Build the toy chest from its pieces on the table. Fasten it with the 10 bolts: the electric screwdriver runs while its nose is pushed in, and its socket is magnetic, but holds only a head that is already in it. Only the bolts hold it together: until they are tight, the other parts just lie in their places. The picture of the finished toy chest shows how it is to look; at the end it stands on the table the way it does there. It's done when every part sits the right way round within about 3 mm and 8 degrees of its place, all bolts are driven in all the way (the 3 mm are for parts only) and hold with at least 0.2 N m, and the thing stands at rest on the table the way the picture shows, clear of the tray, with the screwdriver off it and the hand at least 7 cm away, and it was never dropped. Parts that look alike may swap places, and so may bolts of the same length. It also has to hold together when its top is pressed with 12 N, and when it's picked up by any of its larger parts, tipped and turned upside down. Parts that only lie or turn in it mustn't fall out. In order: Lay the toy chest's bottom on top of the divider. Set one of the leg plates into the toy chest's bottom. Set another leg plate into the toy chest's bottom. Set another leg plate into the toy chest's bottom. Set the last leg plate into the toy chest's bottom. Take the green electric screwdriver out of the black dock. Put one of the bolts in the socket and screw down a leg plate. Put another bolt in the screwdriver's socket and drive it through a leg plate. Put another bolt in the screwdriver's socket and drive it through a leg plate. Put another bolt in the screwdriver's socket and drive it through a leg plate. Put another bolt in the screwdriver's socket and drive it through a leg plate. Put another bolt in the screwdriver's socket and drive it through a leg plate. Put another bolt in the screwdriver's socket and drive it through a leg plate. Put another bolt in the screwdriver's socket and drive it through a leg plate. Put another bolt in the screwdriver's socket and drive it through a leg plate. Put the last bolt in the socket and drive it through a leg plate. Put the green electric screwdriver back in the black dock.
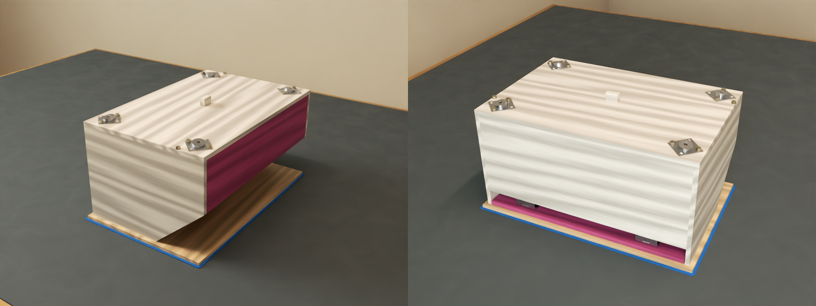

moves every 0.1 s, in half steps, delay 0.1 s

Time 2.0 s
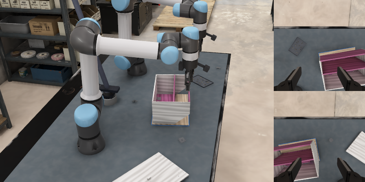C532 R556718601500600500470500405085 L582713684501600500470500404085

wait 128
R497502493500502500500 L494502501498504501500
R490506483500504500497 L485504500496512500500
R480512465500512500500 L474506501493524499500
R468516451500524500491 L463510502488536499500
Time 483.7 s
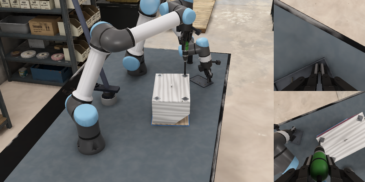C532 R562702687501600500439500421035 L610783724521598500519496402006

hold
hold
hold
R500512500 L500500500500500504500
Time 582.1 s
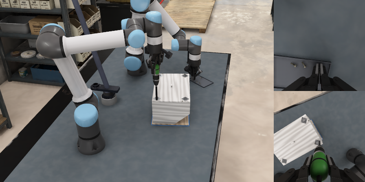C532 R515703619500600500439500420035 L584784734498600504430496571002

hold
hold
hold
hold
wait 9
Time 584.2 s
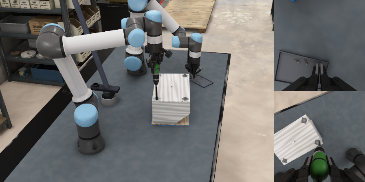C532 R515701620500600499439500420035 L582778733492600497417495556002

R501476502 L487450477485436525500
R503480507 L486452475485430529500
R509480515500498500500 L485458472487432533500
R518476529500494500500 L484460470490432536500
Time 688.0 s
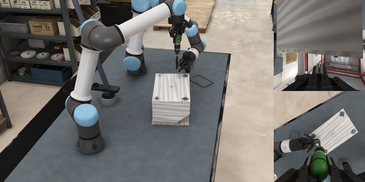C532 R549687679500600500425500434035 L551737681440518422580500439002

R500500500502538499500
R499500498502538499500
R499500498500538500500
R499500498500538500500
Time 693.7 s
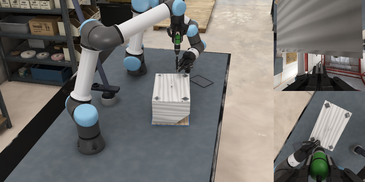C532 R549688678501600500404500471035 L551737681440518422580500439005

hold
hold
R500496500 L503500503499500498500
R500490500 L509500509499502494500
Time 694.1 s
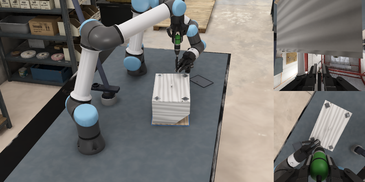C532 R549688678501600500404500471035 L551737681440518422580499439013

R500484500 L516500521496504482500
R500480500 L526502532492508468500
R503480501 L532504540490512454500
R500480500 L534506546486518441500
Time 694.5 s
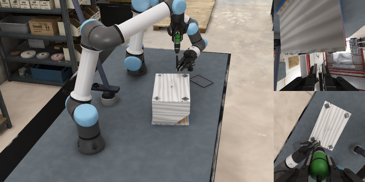C532 R549685678501600500404501471035 L555737686441525423575483436013

R496486502500498500500 L538510549484524432500
R489496505500494500500 L538516544485528430500
R477506508500484500500 L539522541487530429503
R462512513500472500500 L537526542488534431503
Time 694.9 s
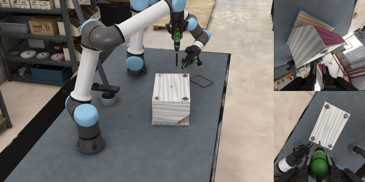C532 R548683679500600500405500468035 L563740696445545430544444430013

R452516520500462500500 L537530542488538433496
R441524525500452500500 L536534540491544434500
R439528526500450500500 L533536538492546435500
R444528522500452500500 L535536537493550437500
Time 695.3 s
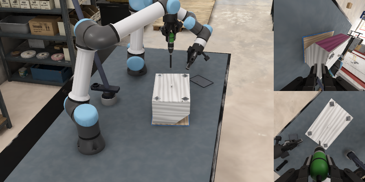C532 R537688684500600500420500440035 L572747705452564440491429431012

R456526514500460500500 L535538537495552441500
R471522509501474502500 L534540535498554444500
R482518508501484502500 L532542536499558445500
R491514504500492500500 L533544533502560446500
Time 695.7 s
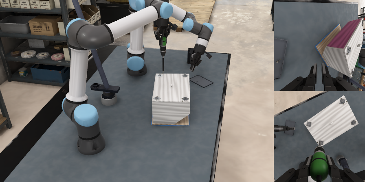C532 R528694687500600500438500422035 L579755713462580454437441449012

R496506502 L532546531503560450500
R498500501 L530548530505564454500
L524550528507562459503
L523552525508556465503
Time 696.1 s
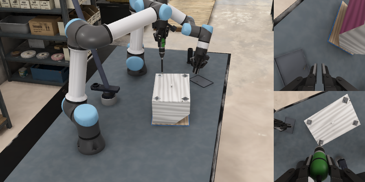C532 R528696687501600500439500420035 L586765720475592470406470486012

L518550520507548472495
L513546514506534480500
L509538509505520487500
L503528505503510492506
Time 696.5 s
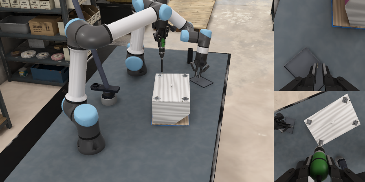C532 R528696687501600500439500420035 L590775724484597481402487515015

L501516502
hold
hold
hold
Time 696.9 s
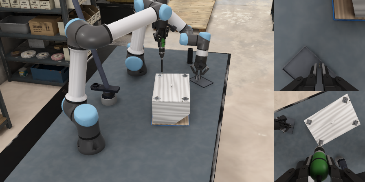C532 R528696687501600500439500420035 L590778725486597482402489518010

hold
hold
hold
hold
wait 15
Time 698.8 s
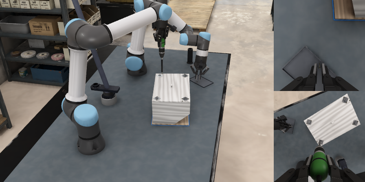C532 R528696687500600500439500420035 L590778725486597482402489518011

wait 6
R502502499
R501506497
R499508498
R499506498
R500504500
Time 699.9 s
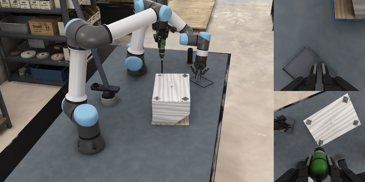C532 R528697687500600500439500420035 L590778725486597482402489518011

R500502500
R500502500
R500504500
R500504500
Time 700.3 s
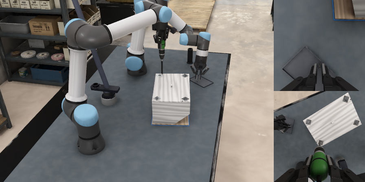C532 R528698687501600500439500420035 L590778725486597482402489518011

R500504500
R500504500
R500504500
R500504500
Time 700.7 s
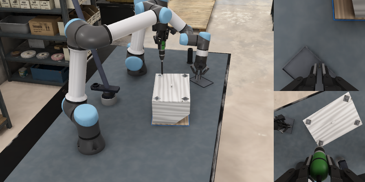C532 R528700687501600500439500420035 L590778725486597482402489518011

R500502500
R502502499
R500502500
R500498500
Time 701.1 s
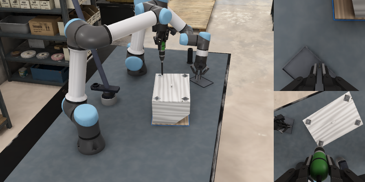C532 R528700687500600500439500420035 L590778725486597482402489518011

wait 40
R500502500
R500506500
R500512500
hold
R500508500
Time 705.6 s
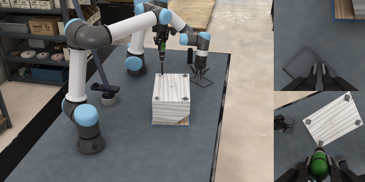C532 R528701687501600500439500420035 L590778725486597482402489518011

R500510500
hold
hold
hold
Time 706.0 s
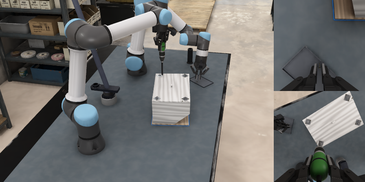C532 R528701687501600500439500420035 L590778725486597482402489518011

hold
hold
R500510500
hold
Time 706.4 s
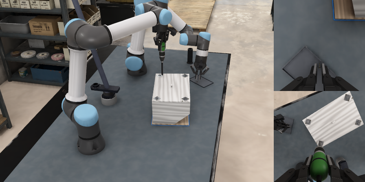C532 R528701687501600500439500420035 L590778725486597482402489518011

L500502500
R500510500 L499506498
L498512496500500500504
R500510500 L496516495
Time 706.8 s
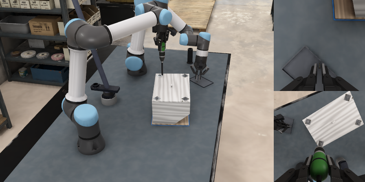C532 R528702687500600500439500420035 L590779725485597482402489518011

R500512500 L496518495
L498516496500498500497
L498512496
L499508498
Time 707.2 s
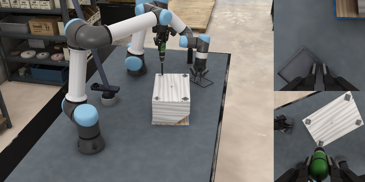C532 R528702687500600500439500420035 L589782724486597482402489517012

L500506500
hold
hold
R500512500 L500500500500500500496
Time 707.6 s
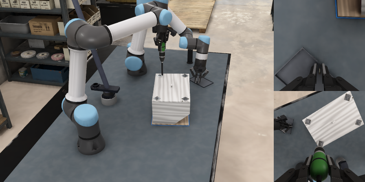C532 R528702687500600500439500420035 L589783724486597482402489517012

hold
hold
hold
hold
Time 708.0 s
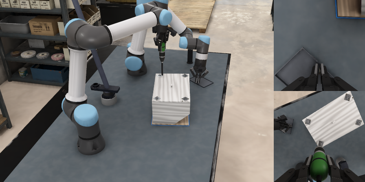C532 R528702687500600500439500420035 L589783724486597482402489517005

hold
hold
hold
hold
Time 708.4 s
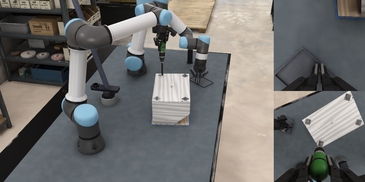C532 R528702687500600500439500420035 L589783724486597482402489517005

R500510500
hold
R500510500 L499500503
L501502506503500497500
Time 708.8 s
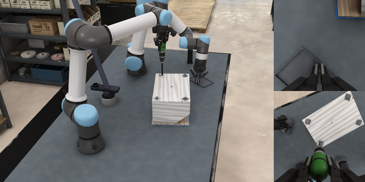C532 R528702687500600500439500420035 L589783724486597482402489517005

R500512500 L501502511505500496500
L501500513506500495500
L502500514510500493500
L501502513514498491500
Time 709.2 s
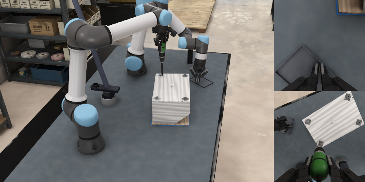C532 R528703687500600500439500420035 L589783726489598486402491517005

L500504509518498492500
L499502507518500492500
L499502507515500493500
L501504506511500495500
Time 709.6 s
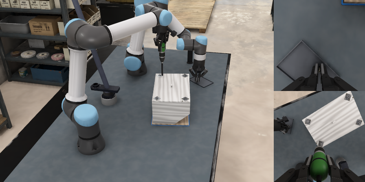C532 R528703687500600500440500420035 L589784728495600497401495515005

L501502502
L501502497
hold
L499504498
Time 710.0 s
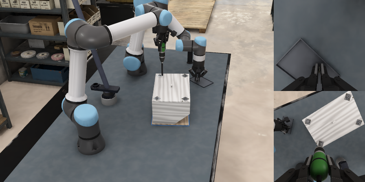C532 R528703687500600500439500420035 L590784728497600501401496515005

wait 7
L499502498
hold
hold
L500502500
hold
hold
hold
hold
L500502500500500500495
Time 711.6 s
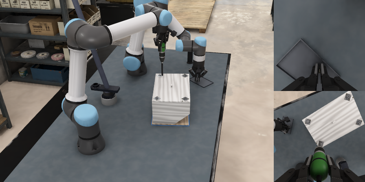C532 R528703687500600500439500420035 L590784728497600501401497515005

hold
hold
hold
hold
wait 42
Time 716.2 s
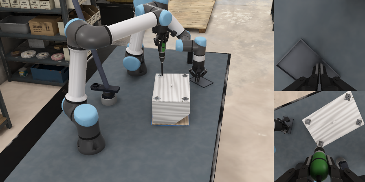C532 R528703687500600500439500420035 L590784728497600501401497515002

hold
R500506500 L497494499499498503500
R500502500 L497484499497492503500
R500496500 L496470495494480507500
R500492500 L492458488490468511500
R500486500 L488450484485456520500
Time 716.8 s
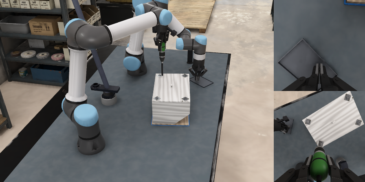C532 R528702687500600500439500420035 L589780727493600497400493505002

R500478500 L484446479481444526500
R502474499500498500500 L479446474482436533500
R505476497500494500500 L478448473484436536500
R514474491500484500500 L476452472484436543500
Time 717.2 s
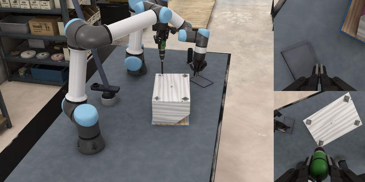C532 R528698687501600500440500420035 L585768722480596480410473466002

R525466486500472500500 L474454468486438546500
R536458479501460502500 L472456464490438549500
R545454474500450500500 L470460463493442552500
R550460470500448500500 L470462463495446555500
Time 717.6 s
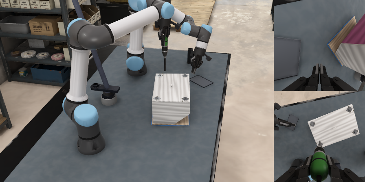C532 R534690683500600501461501408035 L579759715465584459447446435002

R553468471500452500500 L469462462497446559500
R545480474498464501500 L469462462499450560500
R535488480498472501500 L467462458501454564500
R524496485499484498500 L467466458503458567500
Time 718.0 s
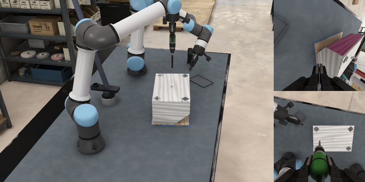C532 R544684677500600500493500400035 L572751707452566442501435424002

R512500492 L470470459503462569500
R505500497500498500500 L470470459504466571500
L468470460507470572500
R500498500500500500500 L465472459507474572500
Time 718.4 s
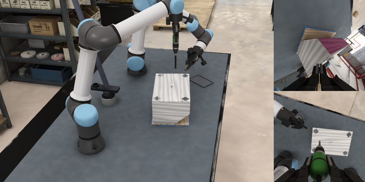C532 R547684676500600500498500400035 L565744698443542430552452429002

L466474456507478572500
L466478454507484563500
L463482453506488550500
L464488455503492536500
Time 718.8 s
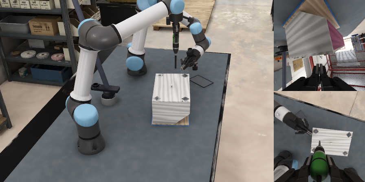C532 R547684676500600500498500400035 L558738689439518423576487437002

L467492462501496522500
L477494473501498511500
L485498483
L493500490
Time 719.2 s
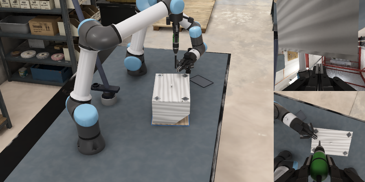C532 R547684676500600500498500400035 L552737682439511421579500439002

hold
hold
hold
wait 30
L499500498504500498500
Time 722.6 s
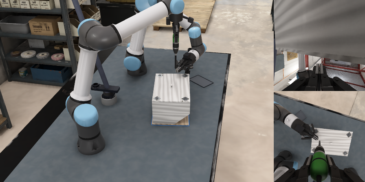C532 R547684676500600500498500400035 L551737681439511421579500439002

L499500498505500496500
L499500498506500495500
L500500500506500495500
L500500500506500495500
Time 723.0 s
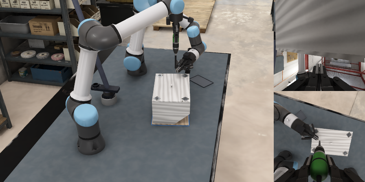C532 R547684676500600500498500400035 L551737680440516422579500439002

L500500500505500496500
hold
hold
hold
